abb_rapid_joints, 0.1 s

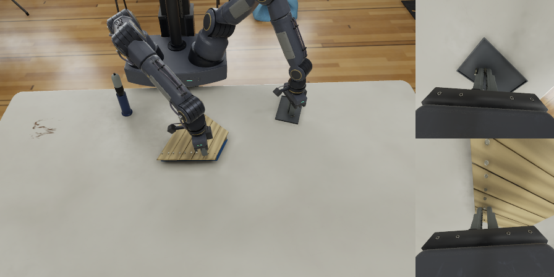R joints -24 75 11 52 -24 61 -54, 563 130 51, -1 14 -99, -100 -9 -1, 10. L joints 20 35 -35 104 11 31 53, 340 492 15, 0 0 -100, -95 -31 0, 6. Torso joints 478. Base. Camera 1290 173 1011, -63 -2 -77, 1 100 -4
T_ROB_R: MoveAbsJ [-24.3,75.0,11.5,52.5,-24.3,61.0,-53.8], vmax, fine, tool0;
T_ROB_R: g_MoveTo 10.0;
T_ROB_L: MoveAbsJ [19.6,35.3,-34.5,103.5,10.6,31.4,53.2], vmax, fine, tool0;
T_ROB_L: g_MoveTo 5.8;
Set_torso [478.0];
Set_base [0.0,0.0,0.0];

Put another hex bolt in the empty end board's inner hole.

T_ROB_R: MoveAbsJ [-24.4,74.3,11.5,52.9,-24.3,61.4,-53.7], vmax, fine, tool0;
T_ROB_L: MoveAbsJ [17.8,33.4,-35.9,103.8,9.7,33.1,54.0], vmax, fine, tool0;
T_ROB_L: g_MoveTo 0.0;
Set_base [0.0,-0.2,0.0];
